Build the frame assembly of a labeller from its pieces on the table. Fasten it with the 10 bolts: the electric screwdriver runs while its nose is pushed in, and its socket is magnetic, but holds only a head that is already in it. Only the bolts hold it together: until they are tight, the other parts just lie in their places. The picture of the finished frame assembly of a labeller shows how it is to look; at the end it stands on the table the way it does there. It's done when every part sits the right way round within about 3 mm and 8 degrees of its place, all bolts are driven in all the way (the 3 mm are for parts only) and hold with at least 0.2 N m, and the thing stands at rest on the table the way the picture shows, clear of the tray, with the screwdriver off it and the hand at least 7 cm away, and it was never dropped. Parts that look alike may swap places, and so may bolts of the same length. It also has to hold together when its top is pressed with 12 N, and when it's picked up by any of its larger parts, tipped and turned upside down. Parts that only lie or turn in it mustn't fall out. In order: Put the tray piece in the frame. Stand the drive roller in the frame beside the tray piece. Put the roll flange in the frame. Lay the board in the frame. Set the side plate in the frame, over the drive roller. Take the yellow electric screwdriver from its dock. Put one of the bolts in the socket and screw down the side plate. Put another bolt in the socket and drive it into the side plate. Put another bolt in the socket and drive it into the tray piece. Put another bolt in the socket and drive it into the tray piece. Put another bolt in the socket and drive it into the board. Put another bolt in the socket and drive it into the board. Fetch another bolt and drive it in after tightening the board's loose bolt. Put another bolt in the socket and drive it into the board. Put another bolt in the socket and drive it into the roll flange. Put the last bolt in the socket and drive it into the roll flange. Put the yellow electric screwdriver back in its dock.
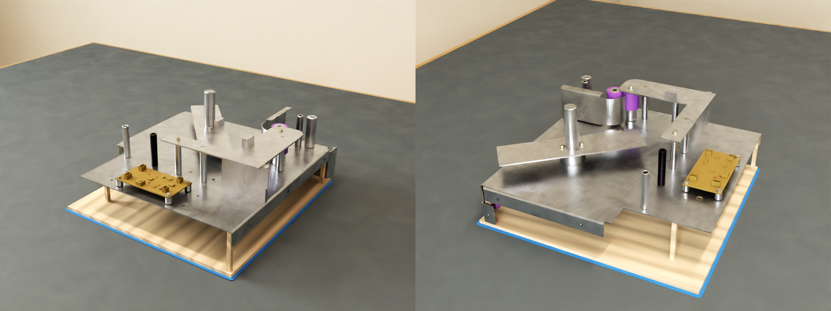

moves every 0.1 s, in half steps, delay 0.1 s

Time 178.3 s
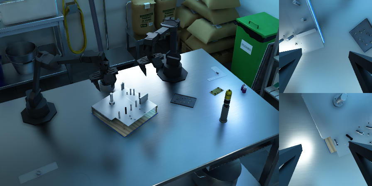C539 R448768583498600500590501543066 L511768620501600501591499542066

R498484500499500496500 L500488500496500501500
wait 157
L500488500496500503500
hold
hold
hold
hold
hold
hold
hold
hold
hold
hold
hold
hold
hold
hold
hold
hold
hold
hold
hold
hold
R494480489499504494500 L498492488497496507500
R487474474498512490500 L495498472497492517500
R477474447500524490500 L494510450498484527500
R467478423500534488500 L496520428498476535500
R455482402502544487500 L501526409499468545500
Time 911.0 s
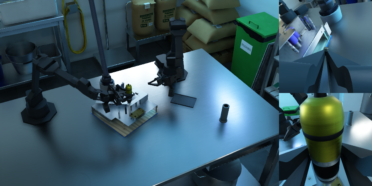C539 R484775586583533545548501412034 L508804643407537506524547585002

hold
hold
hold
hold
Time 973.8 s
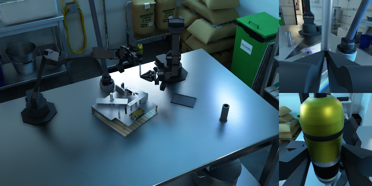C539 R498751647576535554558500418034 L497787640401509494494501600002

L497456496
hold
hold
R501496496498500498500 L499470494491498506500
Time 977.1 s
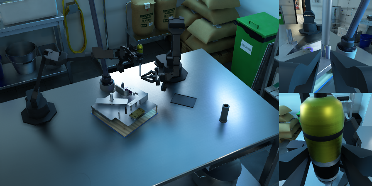C539 R498751647576536554558500418034 L499789640401510493493500600013

L502492498496500501500
L502490498
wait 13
R492446499 L502490498
R494446499 L510490496
R498448498 L518490497494500499500
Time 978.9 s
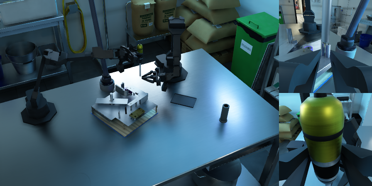C539 R498751647576536554558500418034 L499789640401510493493500600013

R498446498501500492500 L530488499491502497500
R495442495 L539484502485506494540
R486428488502502489500 L545480502476510490540
R476418478502500487500 L549482504466516481540
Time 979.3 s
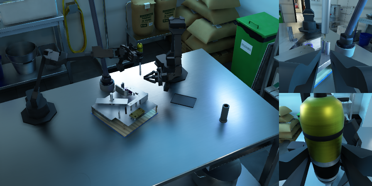C539 R498749647576536554558499419034 L504789640401512495495502600018

R465424459500500490500 L552488507458524471540
R449430440501500492500 L555494511451530460535
R429434419501498494500 L561500512445538449500
R415438403 L571504510441542439500
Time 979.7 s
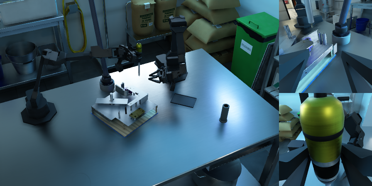C539 R495748641575537554559499419034 L512789642404527503510522597054

R399442395503496493500 L584504504440542433500
R387446395505496493500 L597502498441542429500
R376454405507494493500 L612494491443540427500
R374462418507494491500 L624484487446538424500
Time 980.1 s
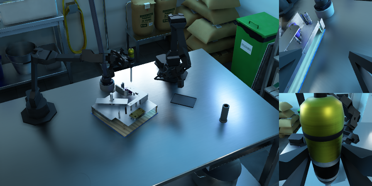C539 R482748624573539556561500420034 L524792643421561512543540581066

R384474439508494488500 L635472483450536421500
R400490458 L641462480454534421500
R421510479508496488500 L643450482460530422500
R444526493507496491500 L639442484465526425500
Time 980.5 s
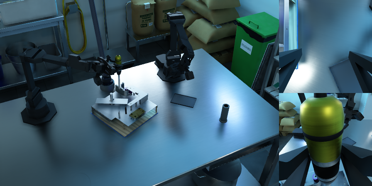C539 R465751613572537559563501422034 L545790642455589506574533559066

R468542501505498493500 L624440489472520434500
R487550504505500495500 L604446490479516447500
R495538507 L572456494485510462500
R499528506 L544466495
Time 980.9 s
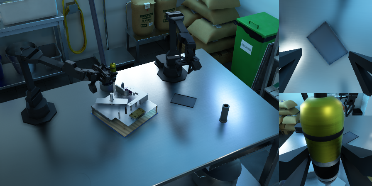C539 R460761613571535561564501424034 L563783641487599499588512547066

R499516506 L520478497
R499504506504500497500 L506488497495500497500
R501496504
hold
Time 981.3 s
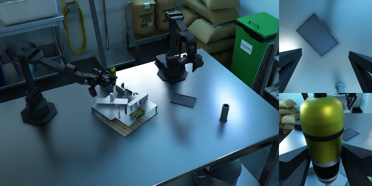C539 R460766613572535561564502423034 L566782641493600498589507546066

hold
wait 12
R501486504
hold
R499490506
